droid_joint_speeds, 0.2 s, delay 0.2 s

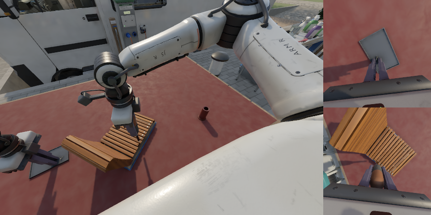R joints 106 17 -105 107 -78 76 14, 381 -23 165, 0 0 -100, 95 -30 0, 33. L joints 56 58 -67 89 -104 82 105, 469 359 18, -2 -5 -100, 98 -22 0, 10. Torso joints 349. Base. Head -25 50. Camera 140 -33 554, 58 -27 -77, -42 -91 0

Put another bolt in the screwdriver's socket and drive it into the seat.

[0.00, 0.00, 0.01, -0.01, 0.01, 0.01, -0.01, 1.00, 0.00, 0.00, 0.00, 0.00, -0.01, 0.00, 0.00, 1.00, 0.000, 0.000, 0.000, 0.00, 0.00, 0.00]
